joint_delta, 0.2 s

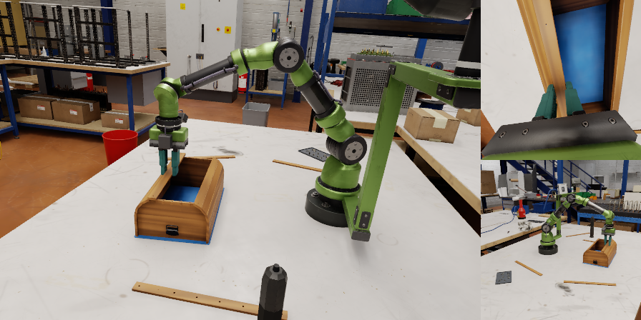R joints -22 36 -14 81 -12 75 -110, 479 115 123, 0 0 -100, -99 -11 0, 21. Camera 163 890 493, 14 -92 -37, -98 -18 7

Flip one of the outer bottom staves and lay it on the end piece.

R500501500501500501499506
